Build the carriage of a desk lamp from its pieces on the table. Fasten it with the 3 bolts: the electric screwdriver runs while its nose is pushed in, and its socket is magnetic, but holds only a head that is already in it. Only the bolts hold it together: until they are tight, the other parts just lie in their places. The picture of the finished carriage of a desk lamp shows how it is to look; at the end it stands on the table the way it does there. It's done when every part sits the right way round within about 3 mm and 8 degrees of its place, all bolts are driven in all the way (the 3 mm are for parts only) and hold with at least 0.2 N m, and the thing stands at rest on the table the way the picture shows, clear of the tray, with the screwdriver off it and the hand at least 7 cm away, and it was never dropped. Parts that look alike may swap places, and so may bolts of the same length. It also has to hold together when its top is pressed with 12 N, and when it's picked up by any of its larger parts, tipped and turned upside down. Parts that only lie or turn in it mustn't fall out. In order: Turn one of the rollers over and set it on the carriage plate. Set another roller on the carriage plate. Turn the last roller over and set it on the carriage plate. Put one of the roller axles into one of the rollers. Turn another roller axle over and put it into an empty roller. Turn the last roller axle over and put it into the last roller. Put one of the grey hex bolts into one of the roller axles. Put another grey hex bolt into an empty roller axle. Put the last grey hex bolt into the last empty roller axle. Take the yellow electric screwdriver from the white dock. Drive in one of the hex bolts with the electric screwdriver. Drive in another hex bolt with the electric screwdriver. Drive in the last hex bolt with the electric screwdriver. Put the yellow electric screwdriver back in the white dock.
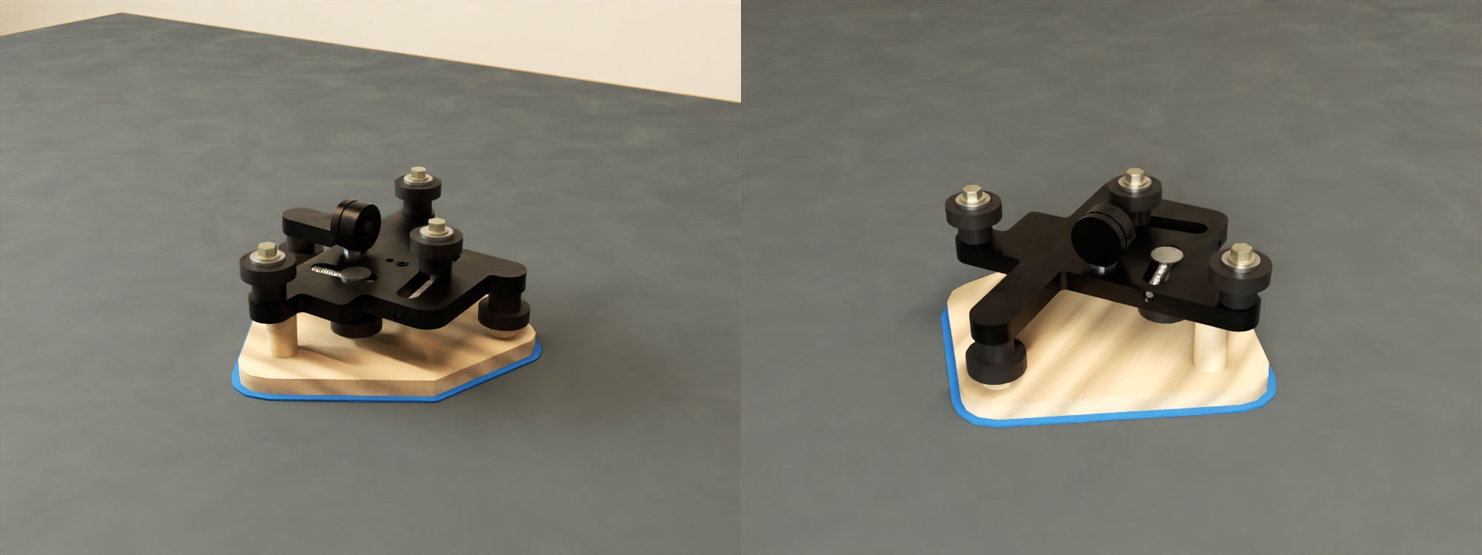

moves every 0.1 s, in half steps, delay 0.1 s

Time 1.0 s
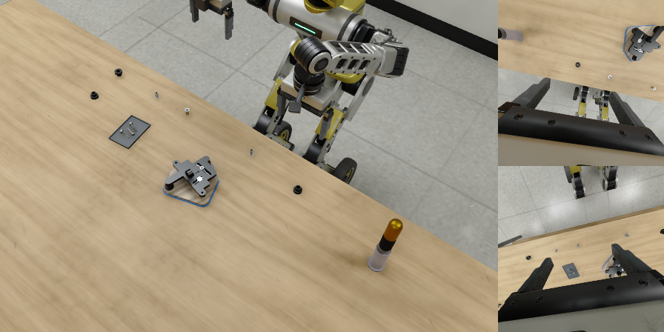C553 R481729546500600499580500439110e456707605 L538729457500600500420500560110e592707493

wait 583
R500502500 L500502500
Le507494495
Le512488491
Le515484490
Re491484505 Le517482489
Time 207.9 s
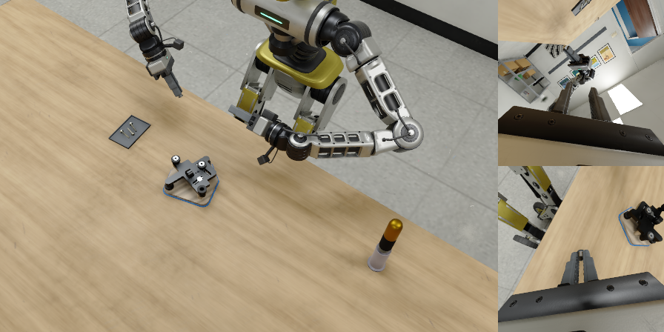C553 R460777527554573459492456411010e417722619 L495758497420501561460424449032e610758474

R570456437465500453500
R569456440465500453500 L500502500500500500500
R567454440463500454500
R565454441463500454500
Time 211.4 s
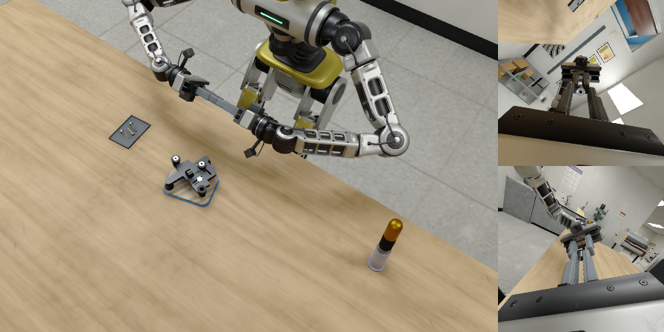C553 R487758503580500440454435439010e418747603 L487758503420500560461424449025e603762473

hold
hold
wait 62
R502500499500500500514
hold
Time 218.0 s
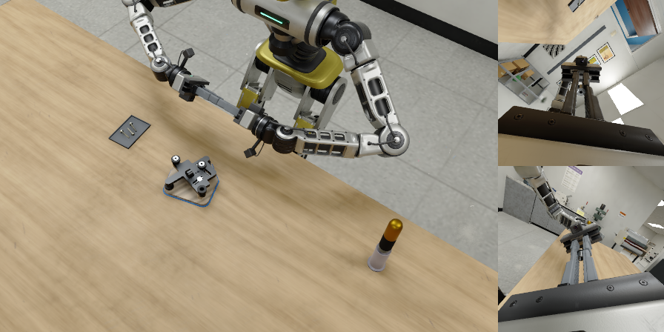C553 R487758503580500440454435439021e418747603 L487758503420501560461424449015e603762473

hold
hold
R496500501
R492500507
R485500512503500501500
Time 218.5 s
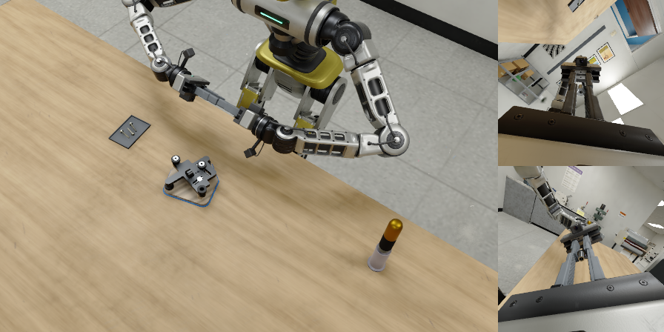C553 R487758504580500439454435439024e418747604 L487758503420500560461424449015e603762473

R474502516510500498500e494476519 L501502497499500498500
R464506518523500493505 L499504492496498495500
R456512519540502487500 L494508483491498488500
R455516517558506483500 L490512474484496480500e492454467
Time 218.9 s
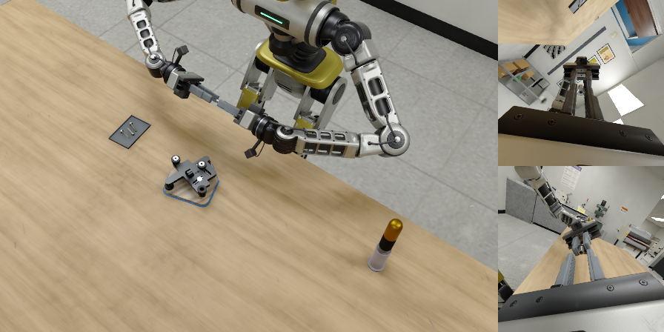C553 R481759507580505440452445432029e417740609 L487759502420504559459424450015e603759471

R453520511577510477500 L487518460477494472500
R453522505588516473500 L484522446470492464500
R454526502595522473500e491440493 L483524438466492460500
R455526504595528473500 L484526434463490458500
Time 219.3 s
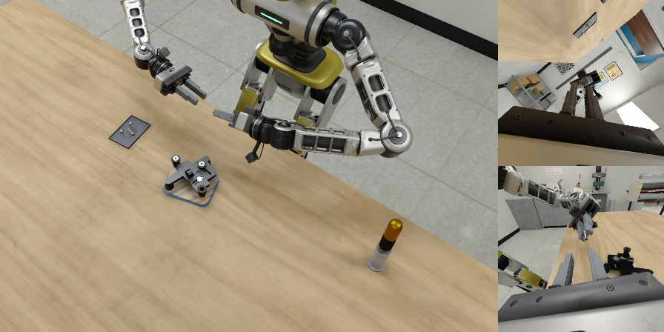C553 R471764509577526441439499420029e415728609 L484763492421532553445426462015e599745462

R454526502591536474503 L485526431463490458500
R453526505590542477500e496446484 L487526430463492458500
R453524505588546478494 L487524430461492459500e440456476
R453524505586552478500e501440474 L487524432459492460500
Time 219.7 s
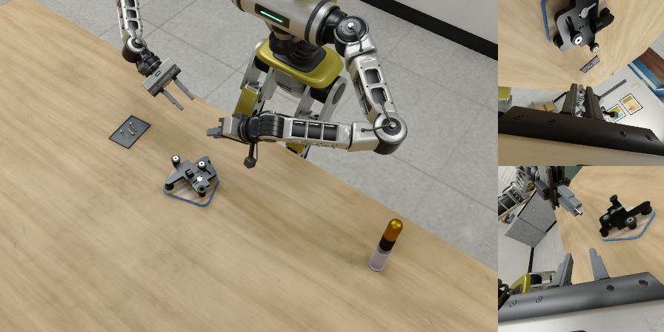C553 R460769510568551448427554458031e414718606 L481768478434566535425438477015e588733457

R451526506583558482500e503444473 L487524432459494458500e428466484
R448518505578562486500e503460480 L488516430459496460500
R452524508576566486500e501482480 L489518431460496462500
R452526508573572490500e499496481 L490524433461496464500
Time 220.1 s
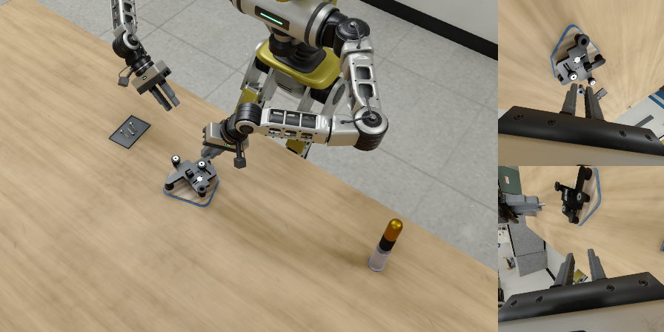C553 R450775512555572458433569528026e414709602 L478773463457590508410458489015e572726454

R451522506568576494500e499492481 L491524441466498468500
R450522508564580495500e501486474 L493526458474500476500
R450522508561582498500e501488474 L496530472481500484500
R452520508556586502500e500492472 L498528484490500491500
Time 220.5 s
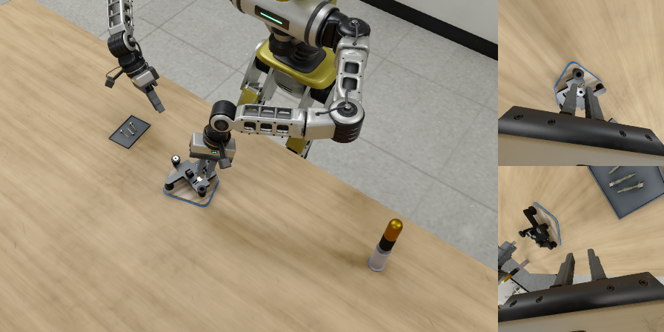C553 R439780513538588471470542586026e414708597 L476778452477596487403476495015e561723456

R452520508550588507500 L500520494
R450520508545590511500e503492469 L500514500
R449518506541592512500e503498467 L501508502500500500500
R452520508535590514500e502504465
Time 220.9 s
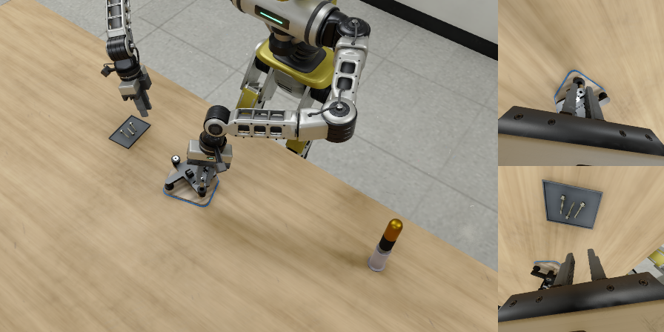C553 R429784515518597485531509595026e415706590 L476782450480597484402479496015e560724456

R457524505528580517500
R465530504519566516500
R475530503511546513500
R484528504507528508500
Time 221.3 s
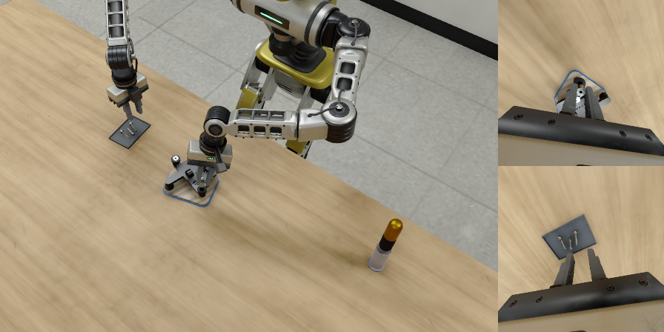C553 R420789516502600497576500565026e416706583 L476782450480597484402479496015e560724456

R493522503
R498514501501504502500
R500506500
hold
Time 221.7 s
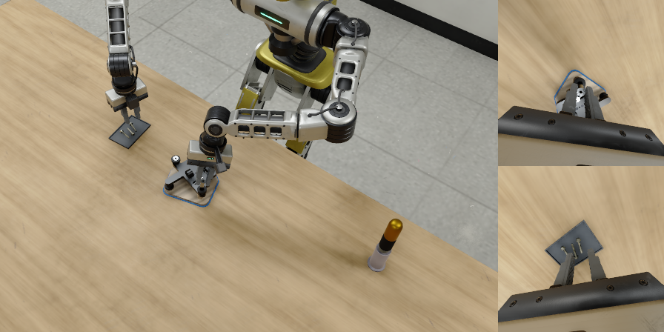C553 R419793516499600500581501558026e416707582 L476782450480597484402479496015e560724456

hold
hold
R500500500
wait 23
L499502498
L499506496
L497510497
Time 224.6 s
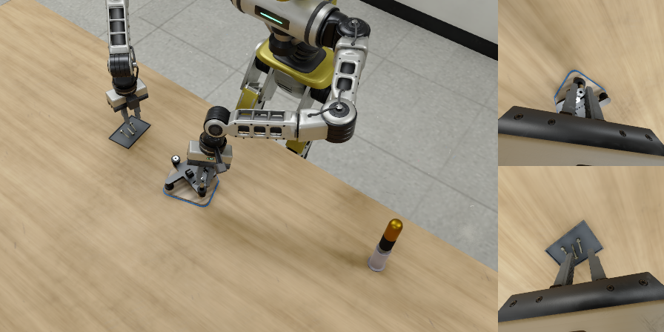C553 R419793516499600500581501558026e416707582 L476783450480597484402479496015e560724456

L497510499
L498508501
L500506500
L502506499
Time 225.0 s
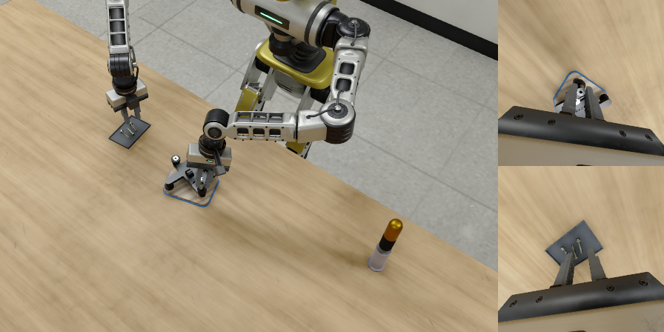C553 R419793516499600500581501558026e416707582 L476784450480597484402479496015e559725456

hold
L503504503
L503502503501500497500
L503502501504500494500
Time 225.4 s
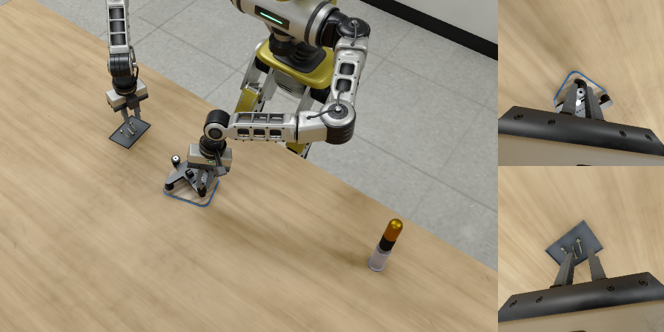C553 R419793516499600500581501558026e416707582 L476785450481597484402480495015e559725456

L499502498508500488500
L497504499513500482500
L495504498514500482500
L495504498514500482500
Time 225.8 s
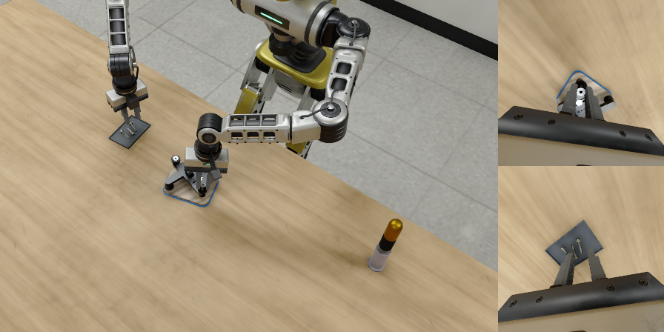C553 R419793516499600500581501558026e416707582 L476786450491599492401491494015e553725458

L497506497514500482500
L497506499510500488500
L498508501
L501508502
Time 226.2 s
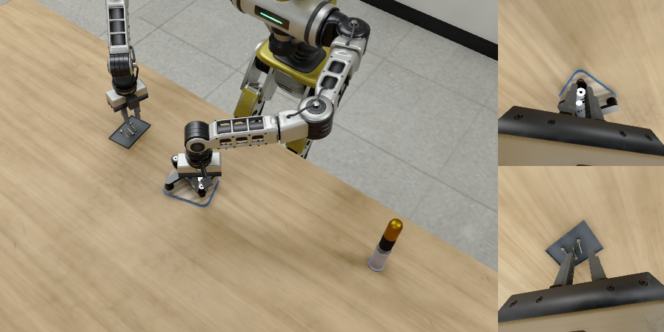C553 R419793516499600500581501558026e416707582 L475788449500600500400500494015e547726460

L500506500
hold
hold
hold
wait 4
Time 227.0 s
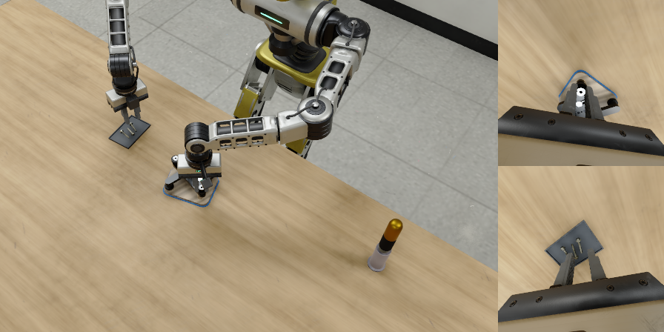C553 R419793516499600500581501558026e416707582 L475788449500600500400500494015e547726460

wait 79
L500500500500500500515
L500500500500500500510
R500502500500500500493
R497504503 L500498500
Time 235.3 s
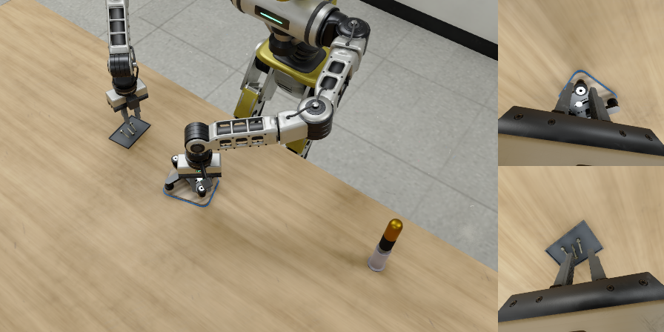C553 R419793516499600499581501558022e416707582 L475788449500600500400500494025e547726460

R494510507e495516510 L500494500
R488518513 L500482500
R486524518 L500472500
R489524515 L500462500
